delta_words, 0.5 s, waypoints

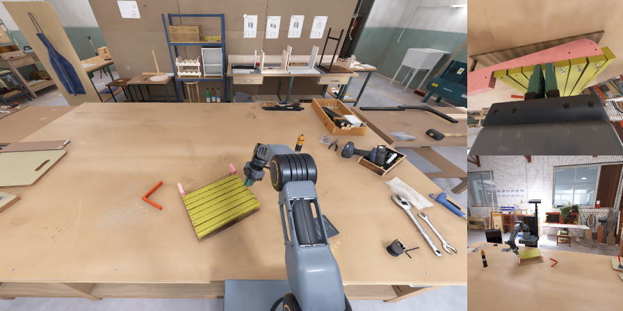R 77 662 567, -29 94 -17, 50 0 -87, 6. Base. Camera 1507, 0 65 76, 100 0 0

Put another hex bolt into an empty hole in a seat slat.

R down 3 close 6 B500500500
